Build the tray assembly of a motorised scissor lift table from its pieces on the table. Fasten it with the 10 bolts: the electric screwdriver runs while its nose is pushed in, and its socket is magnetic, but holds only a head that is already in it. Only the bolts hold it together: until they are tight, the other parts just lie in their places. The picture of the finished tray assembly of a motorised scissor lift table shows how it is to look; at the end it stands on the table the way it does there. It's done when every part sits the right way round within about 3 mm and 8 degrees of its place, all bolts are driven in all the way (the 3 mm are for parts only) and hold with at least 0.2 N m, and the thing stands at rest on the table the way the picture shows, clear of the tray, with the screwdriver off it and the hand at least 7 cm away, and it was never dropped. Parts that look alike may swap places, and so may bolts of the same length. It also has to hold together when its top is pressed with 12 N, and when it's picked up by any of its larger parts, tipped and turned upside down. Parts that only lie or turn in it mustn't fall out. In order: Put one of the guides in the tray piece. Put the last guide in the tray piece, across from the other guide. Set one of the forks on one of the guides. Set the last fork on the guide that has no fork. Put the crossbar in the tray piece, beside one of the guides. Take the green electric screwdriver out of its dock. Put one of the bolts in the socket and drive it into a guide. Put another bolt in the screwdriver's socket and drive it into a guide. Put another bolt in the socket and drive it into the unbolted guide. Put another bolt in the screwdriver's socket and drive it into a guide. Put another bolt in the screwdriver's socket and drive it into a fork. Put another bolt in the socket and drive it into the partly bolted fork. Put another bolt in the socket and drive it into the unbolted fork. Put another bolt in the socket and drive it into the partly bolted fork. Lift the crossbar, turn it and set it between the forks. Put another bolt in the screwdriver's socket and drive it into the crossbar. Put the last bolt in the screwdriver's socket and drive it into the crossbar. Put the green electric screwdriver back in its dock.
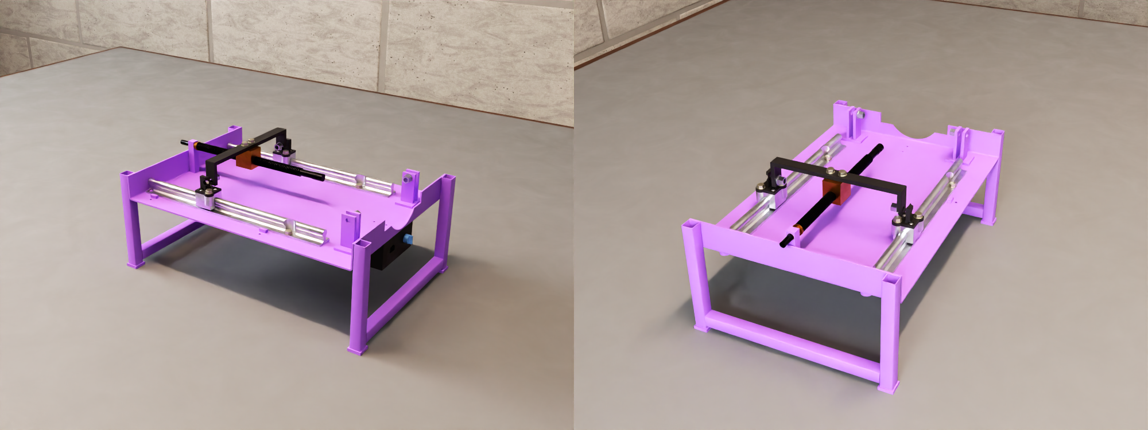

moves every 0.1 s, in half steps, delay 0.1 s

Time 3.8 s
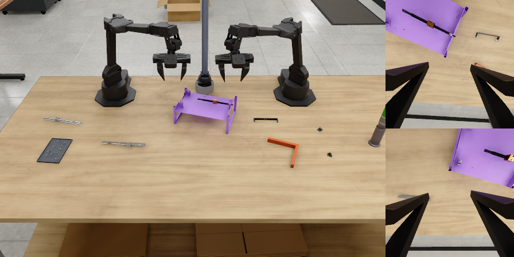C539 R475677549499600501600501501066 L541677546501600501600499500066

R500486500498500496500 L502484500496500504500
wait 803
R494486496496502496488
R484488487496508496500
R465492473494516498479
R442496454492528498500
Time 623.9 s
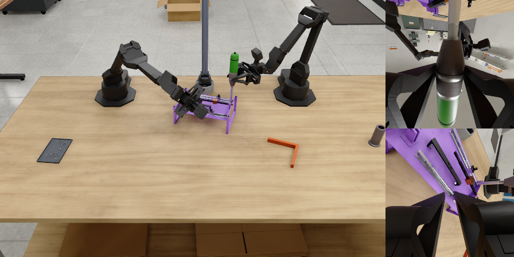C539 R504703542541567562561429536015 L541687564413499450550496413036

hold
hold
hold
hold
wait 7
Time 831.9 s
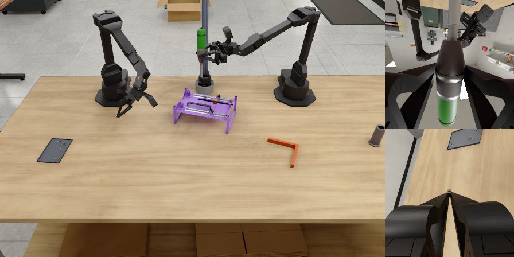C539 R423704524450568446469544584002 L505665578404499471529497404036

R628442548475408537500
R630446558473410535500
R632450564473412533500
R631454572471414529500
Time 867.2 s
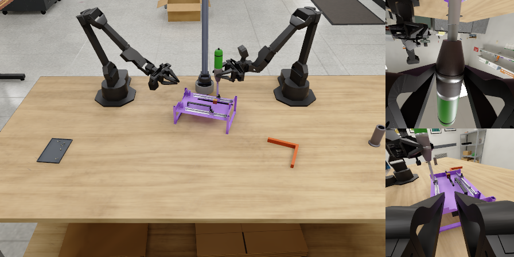C539 R479699580584521450447508415015 L524686571408499462538496408036

hold
hold
L498484500498500504500
hold
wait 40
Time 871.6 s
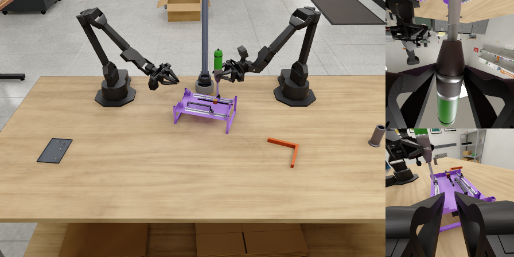C539 R479699580584521450447508415015 L524686571408500462538496408036

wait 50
R504488496500502496503
R501486482506508492500 L498492500
R501484462514518486495 L498502500498500502500
R496478436523532477500 L498506500500500500500
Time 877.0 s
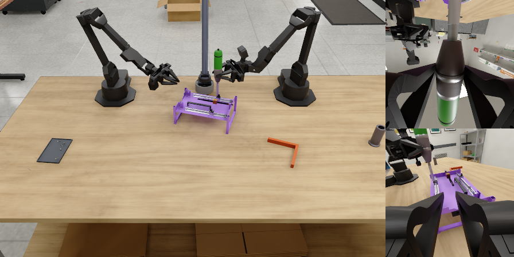C539 R479699579583521449446510416018 L524686571408500462538496408036

R491474414529544471500 L500508502500500498500
R480470393537556461500 L500508502
R470470377540564453500
R457470369542570447500 L502510500
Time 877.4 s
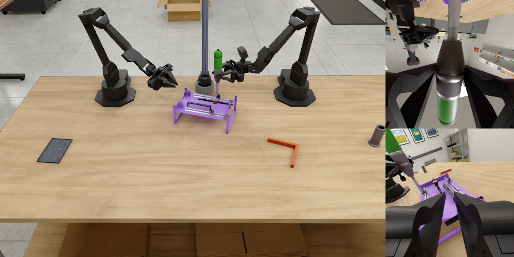C539 R477697566572521434431533435013 L524687571408499462538495408036

R450474370540572445503
R440476374538572441500 L502510500502500498500
R432480378536572439496
R422482383532572437500 L500512500502500496500
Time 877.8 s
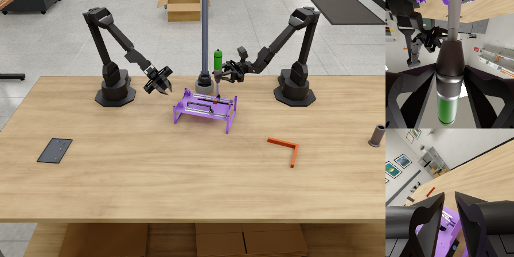C539 R468695546548521415429566476015 L524687571408499462538495408036

R416486389528572435500
R410488397524574433500 L502514500
R407492405520574433500 L502516500
R401494415516574433500
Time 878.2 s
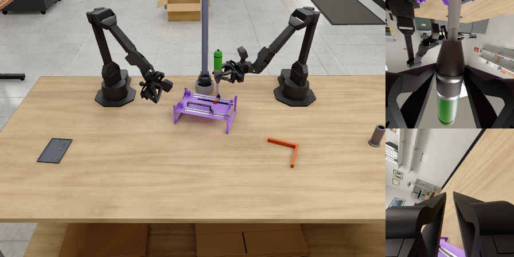C539 R454695529519525405455588514011 L524687571408499462538495408036

R395498422514576433500
R394502432510576434500 L502514500
R392506438506576434500
R392508446502578434500 L500514500
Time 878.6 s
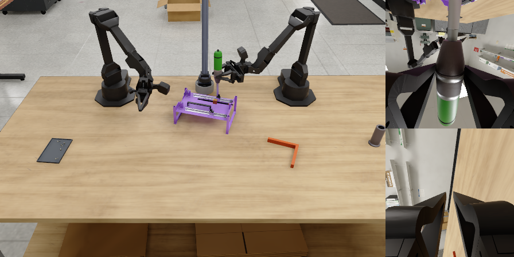C539 R440696518493532405493594532011 L524688571408500462538495408036

R392510452500578434500
R395512460496578436500 L502514500
R395514468494578436500
R397516474490580438500
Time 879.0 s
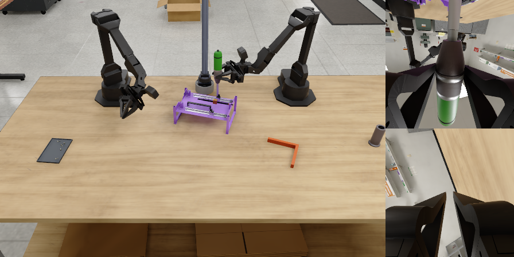C539 R420700510464542417545586524011 L524688571408500462538495408036

R401516479488580440500
R405518485486582440500 L502514500
R410520489484582443500
R412520493482584445500
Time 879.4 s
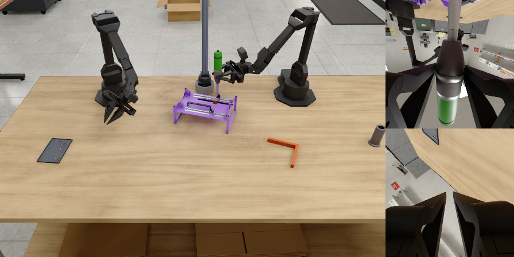C539 R404705508446554435575566492011 L524688571408500462538495408036

R416522497482584447500 L502514500
R420522499480584449500
R426522501478584449500 L502514500
R430522502478586451500
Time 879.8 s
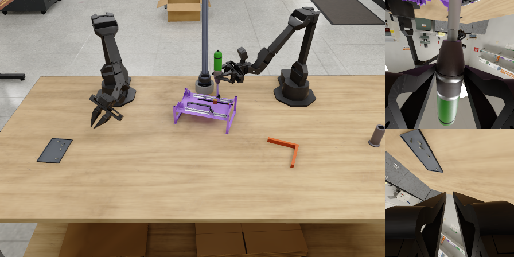C539 R390710508438566457577540451011 L524688571408500462538495408036

R434522504478586453500 L502514500
R438522506478588455500
R442522504477588457500 L502514500
R446520504477588459500 L502516500
